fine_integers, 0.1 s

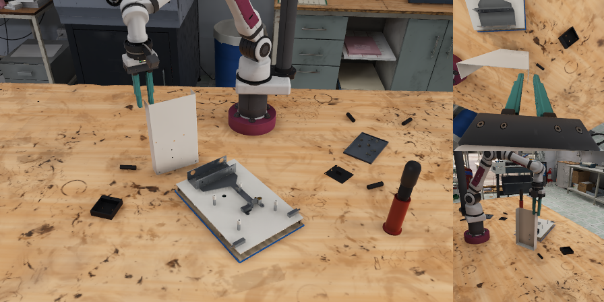R 291 -302 247, -2 -1 -100, 50 -87 0, 20. Camera 1276 -46 815, -80 -3 -60, -4 100 0
29098,-30250,24710,30281,8086,-309,2049

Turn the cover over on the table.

29096,-30098,24503,30009,8015,-1780,2049
